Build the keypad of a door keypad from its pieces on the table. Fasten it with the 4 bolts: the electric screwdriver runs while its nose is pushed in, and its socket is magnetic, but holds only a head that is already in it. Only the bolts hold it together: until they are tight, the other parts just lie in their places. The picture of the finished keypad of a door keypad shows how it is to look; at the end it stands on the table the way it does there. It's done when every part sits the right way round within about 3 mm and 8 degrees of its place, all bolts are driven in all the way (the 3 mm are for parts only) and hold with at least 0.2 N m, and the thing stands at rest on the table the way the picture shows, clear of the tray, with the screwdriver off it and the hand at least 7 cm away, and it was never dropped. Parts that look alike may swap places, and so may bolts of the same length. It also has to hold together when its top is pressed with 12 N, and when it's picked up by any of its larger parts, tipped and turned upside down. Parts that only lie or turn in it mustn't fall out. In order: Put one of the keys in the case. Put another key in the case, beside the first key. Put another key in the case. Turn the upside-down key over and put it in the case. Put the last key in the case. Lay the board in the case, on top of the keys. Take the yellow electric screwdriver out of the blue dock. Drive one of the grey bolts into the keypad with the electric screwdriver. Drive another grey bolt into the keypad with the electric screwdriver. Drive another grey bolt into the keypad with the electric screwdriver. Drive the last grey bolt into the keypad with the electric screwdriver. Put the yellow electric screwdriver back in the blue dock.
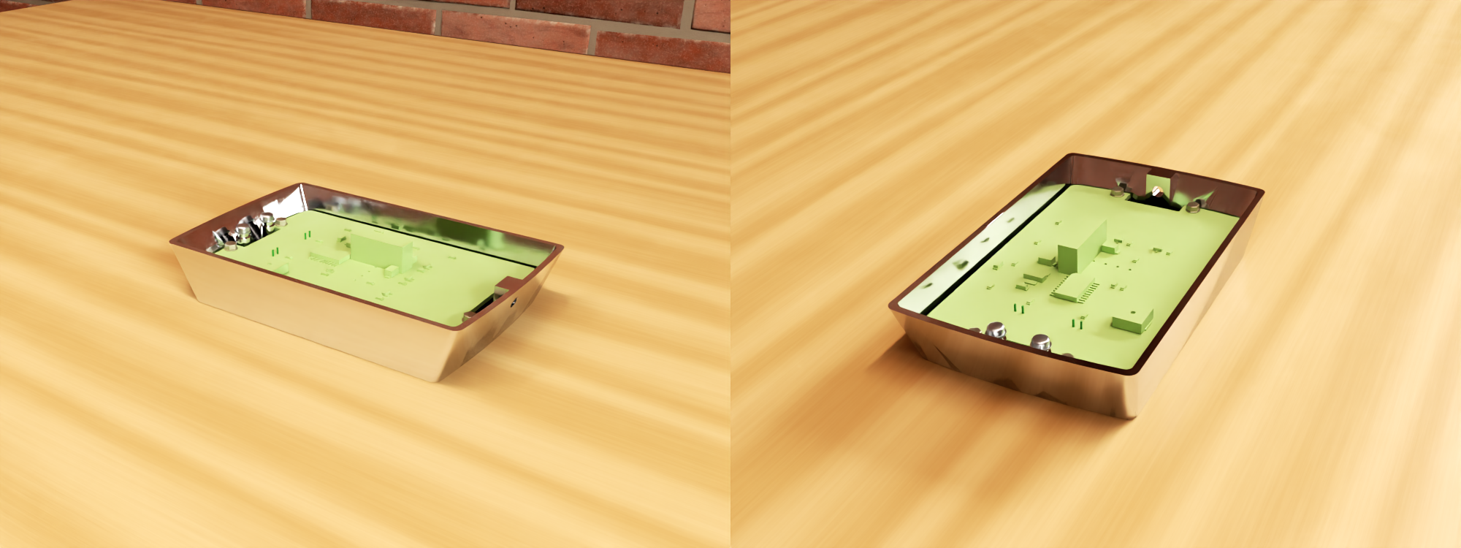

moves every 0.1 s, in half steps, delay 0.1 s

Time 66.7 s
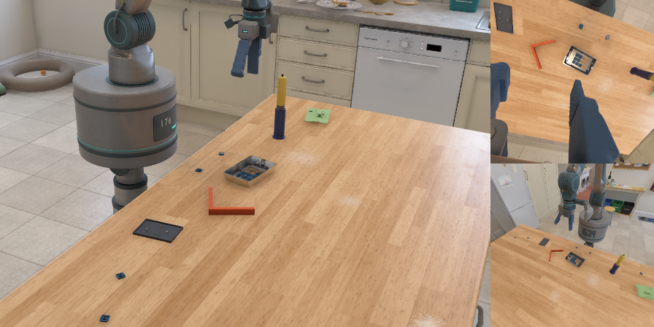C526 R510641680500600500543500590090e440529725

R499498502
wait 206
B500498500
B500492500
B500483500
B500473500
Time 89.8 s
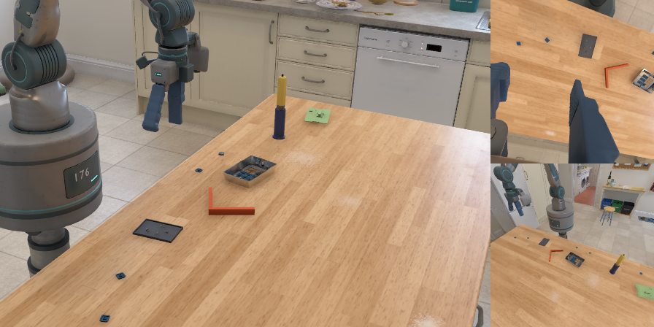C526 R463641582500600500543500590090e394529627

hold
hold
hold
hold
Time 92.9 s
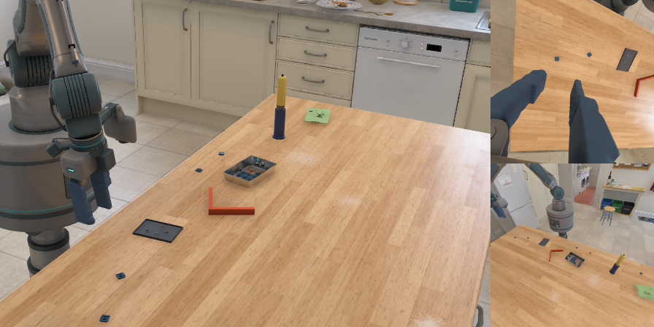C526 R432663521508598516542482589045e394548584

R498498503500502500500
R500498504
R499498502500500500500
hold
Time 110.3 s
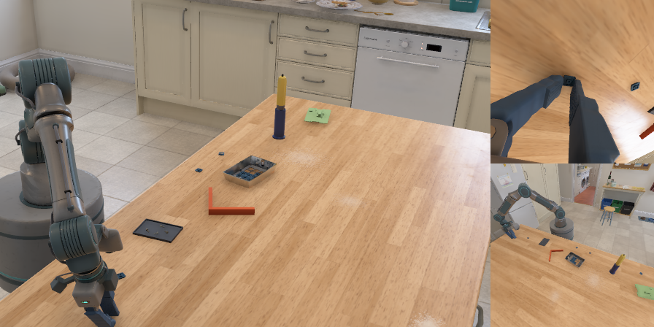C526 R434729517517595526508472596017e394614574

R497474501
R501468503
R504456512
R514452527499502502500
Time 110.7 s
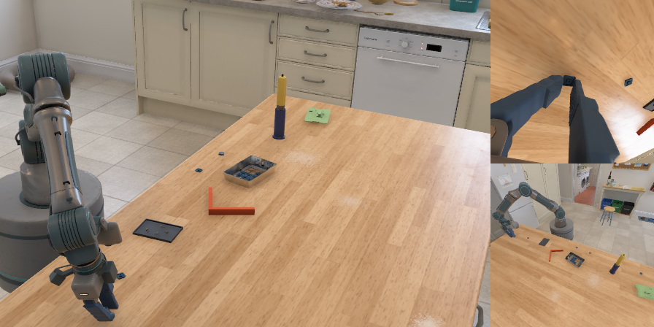C526 R434723517517595526508472596017e393612576

R526464554499506502500
R536480579500506500500
R542492592500508500500
R545498599500508500500
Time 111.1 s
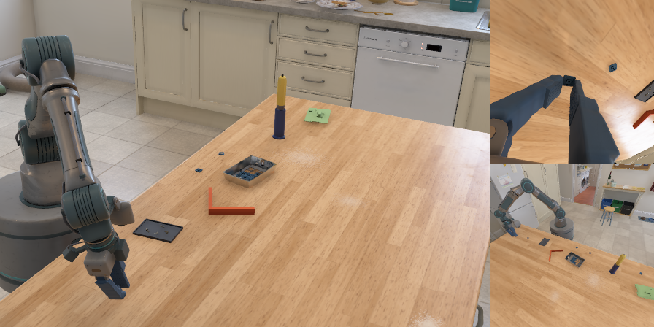C526 R439717529517595525512473596017e394605584

R548498601500508500500
R546496600500508500500
R545496599500508500500
R544496600501508498500
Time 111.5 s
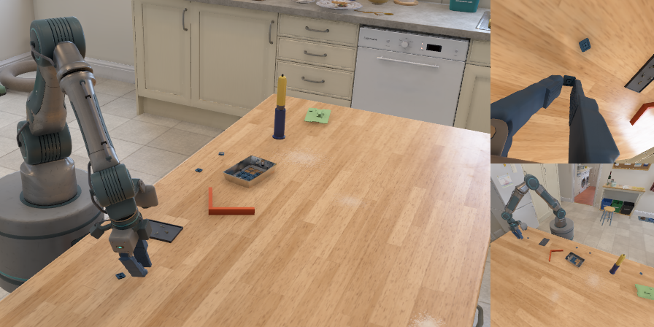C526 R449718550518596523518474595017e396597596

R545496601501508498500
R545494601501508498500
R546494604501508498500
R546496604501508498500
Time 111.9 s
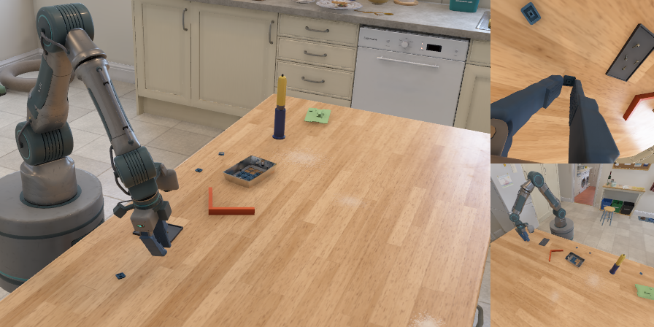C526 R458717570520596521523474594017e398592608

R544498603500508500500
R545498601502508501500
R546496604503508499500
R546496604501508498500
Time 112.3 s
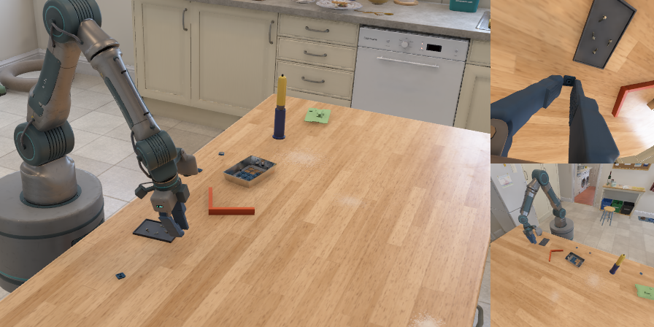C526 R467717592520596520529474592017e400589618

R544496603501508498500
R544496600501508498500
R545496599501508498500
R546496600501508498500
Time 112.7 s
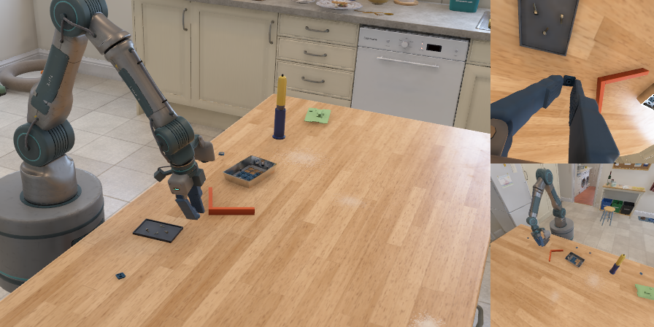C526 R476717613521596519535475590017e402587627

R546496600501508498500
R545496599502508497500
R547494598502508497500
R547494598503508499500
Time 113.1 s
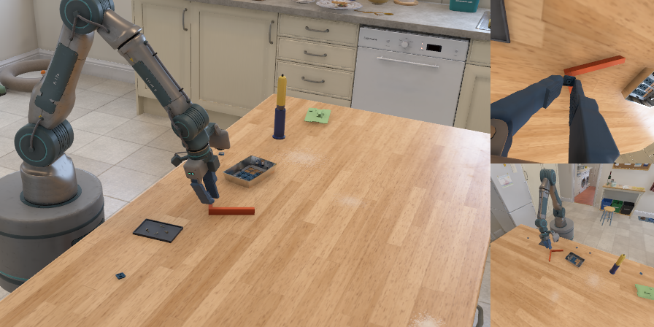C526 R485717633523596517540475588017e405588636

R549494599503508499500
R548496601501508498500
R546498604501508498500
R546500604501508498500
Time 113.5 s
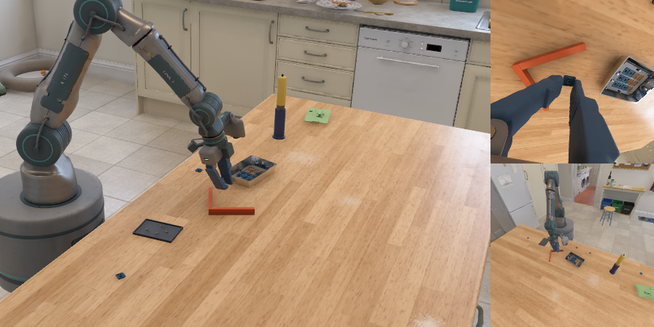C526 R495717654524596515546475585017e410589644

R545500601502508497500
R545498599502508497500
R546496597503508499500
R547496598503508499500
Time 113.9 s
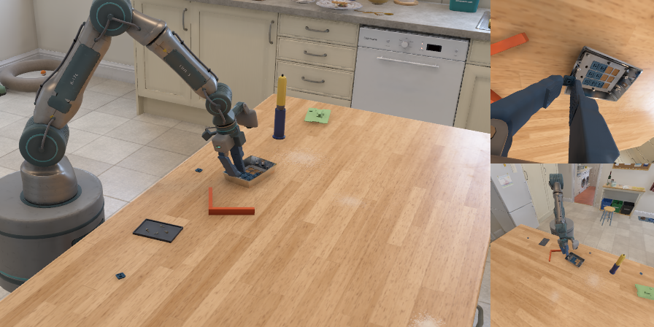C526 R504717675526596514551474582017e416593653

R546496600501506498500
R541498594501506498500
R535504581502506497500
R525508558502506497500
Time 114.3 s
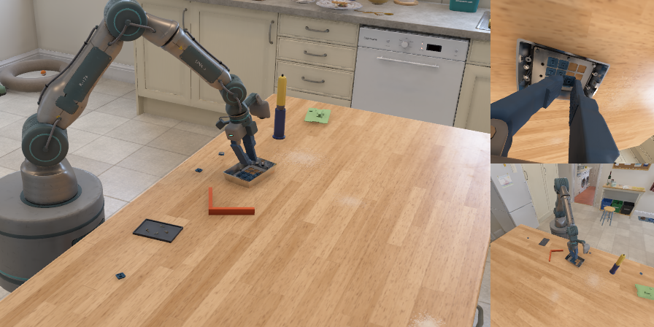C526 R513717695526596513555474579017e422599663

R515510533
R506508513
hold
hold
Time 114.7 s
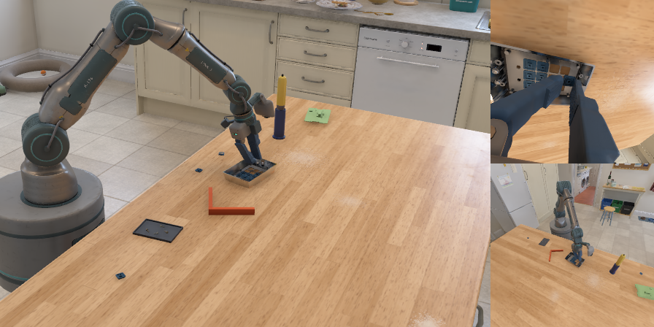C526 R517720702527595513556473578017e426602667

hold
hold
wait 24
R497502501
R497510501501500503500
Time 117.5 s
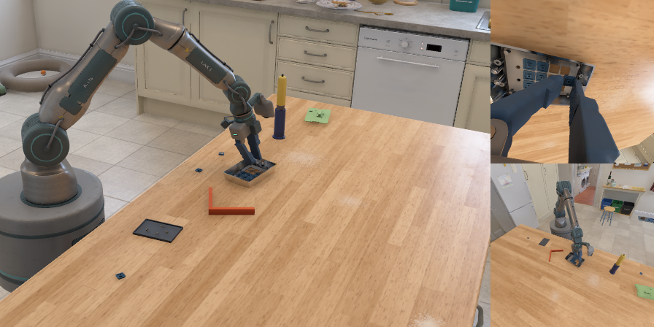C526 R517720702528595513556473578017e426602667

R496520500497500505500
R497524498494500506500
R496524500495500504500
R497520498496500502500
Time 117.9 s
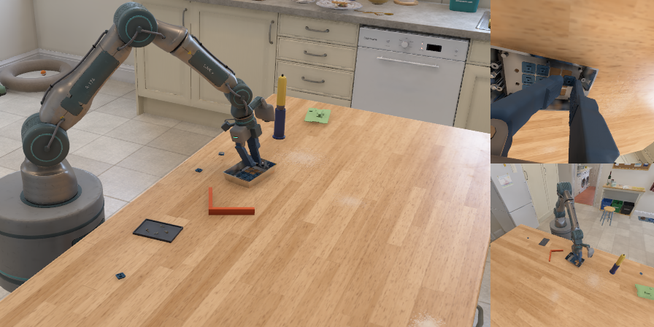C526 R516724702525596511557476579017e428605668

R497512498
R498506499
hold
hold
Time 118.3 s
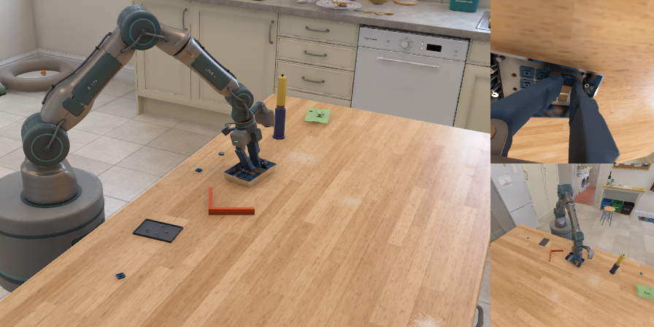C526 R516727702524597509557478579017e430606669

hold
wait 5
R498498499500500500504
hold
R497496501
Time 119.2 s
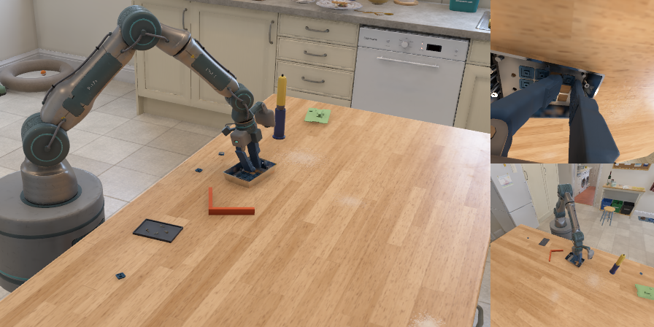C526 R516728702523597509557478579021e430606669

R497494501
R499490502
R500488500
R500482500
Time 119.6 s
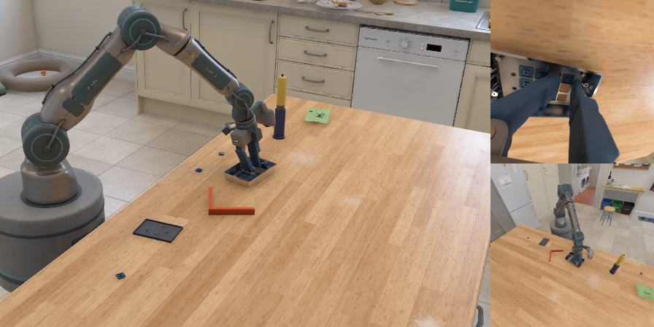C526 R516727702524597509557478579021e430606670

R499474502
R500468504500500500506
R500466504
R499470502500500500514
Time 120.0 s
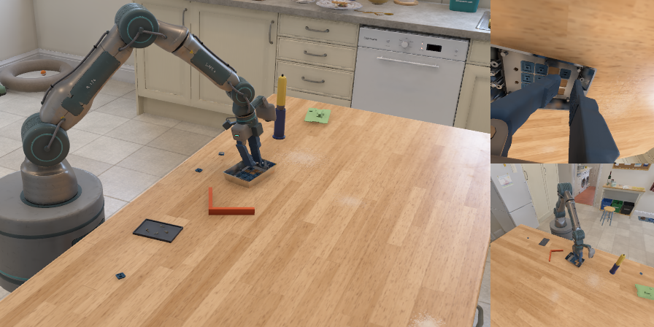C526 R517722703523597509557478579021e429605669

R500474500
R500484500
hold
R497496501
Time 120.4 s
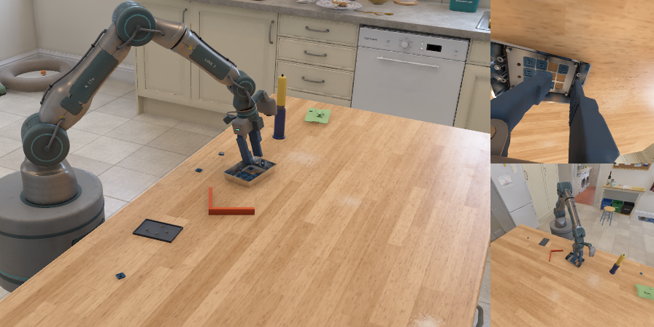C526 R517718703523597509557478579035e427603669

hold
hold
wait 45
R493500496499500506487
R486504489492500521500
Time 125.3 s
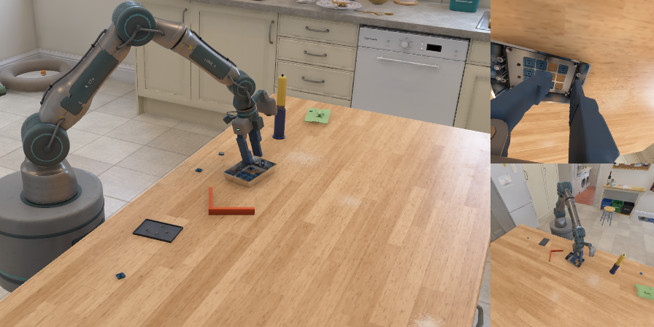C526 R517718703523597509557479579035e427603669

R480514483487500532477
R480524483487498532500
R484530488491498525500
R490528494
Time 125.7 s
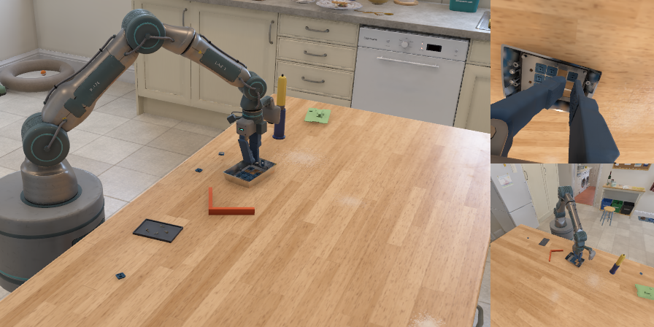C526 R514722700503600501559497581013e433609670

R495522497498500503500
R497512498
R497508501
hold
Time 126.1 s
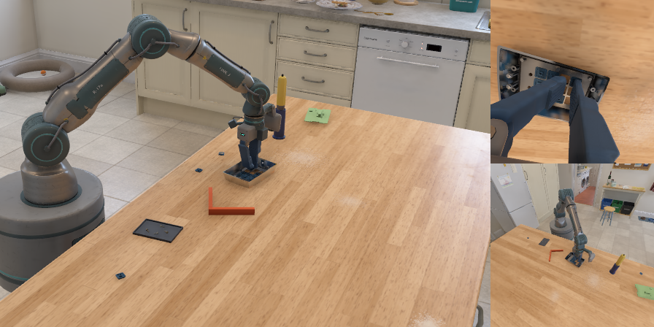C526 R513726700500600500559500581012e436613671

R498502499
hold
R498500499
hold
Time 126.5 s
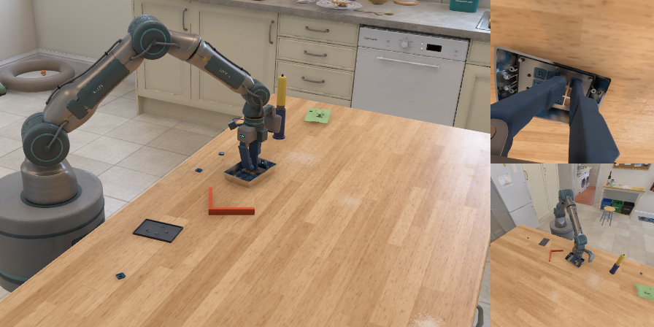C526 R513727700500600500559500581012e437613672

R498498499
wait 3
R499498502
hold
R498498499
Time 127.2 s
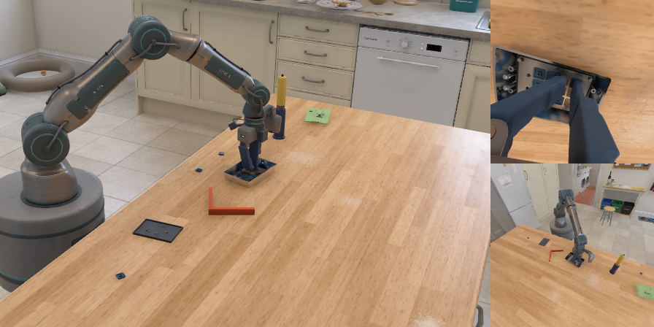C526 R513728700500600500559500581012e437613672

R497492498
R497484498
R498474499
R501470503504500498514
R504472509511500493500
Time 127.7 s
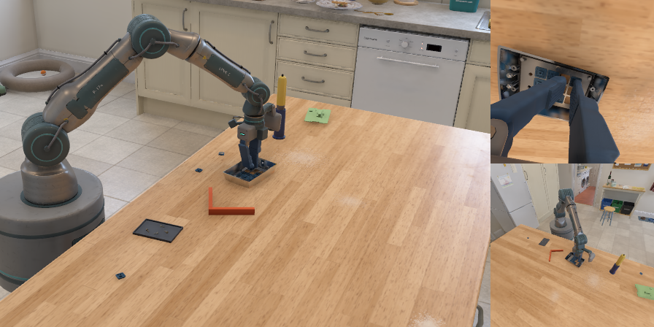C526 R513725700500600500559500581012e436612671

R508474514517500487528
R511474516519500484500
R510478514516500486500
R505486508509500494500
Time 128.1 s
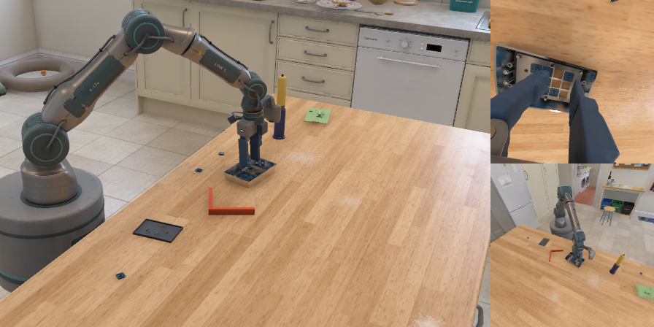C526 R515720702508599510559487580040e432608669

hold
hold
hold
hold
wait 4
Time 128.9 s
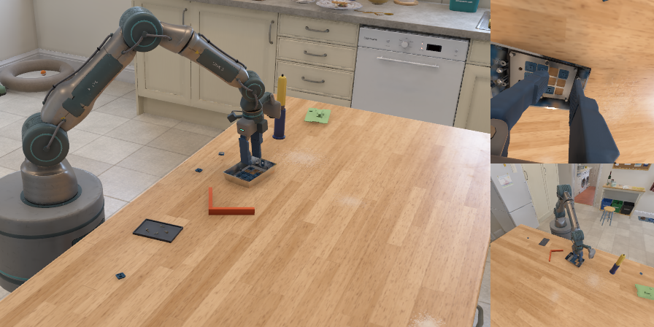C526 R516719703510599514558483580040e432607668

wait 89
R497496498
R494494491
R487490480
R471488456
R459488434500500500504
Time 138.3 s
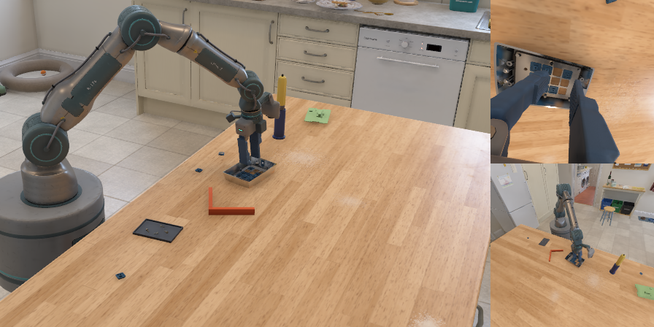C526 R515718701510598514558483579040e431606667

R449490416
R446492410
R443496406
R442496405
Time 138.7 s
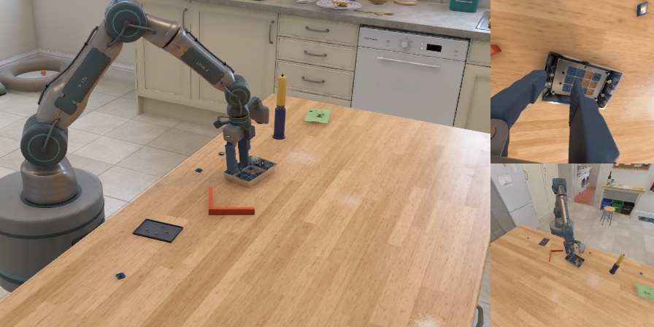C526 R505717683511598514558482579044e423598659

R443496403
R444494404
R447498403
R447500403
